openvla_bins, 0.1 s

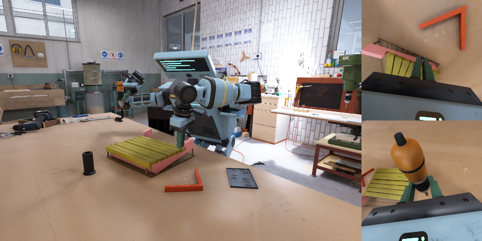R -337 -122 1157, -34 72 -60, -91 -9 40, 35. L -1 94 809, -8 93 35, -49 27 -83, 6. Base. Camera 1153, 0 -98 -22

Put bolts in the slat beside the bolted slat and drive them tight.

128 128 128 128 128 128 0 117 129 128 134 129 141 0 128 128 128
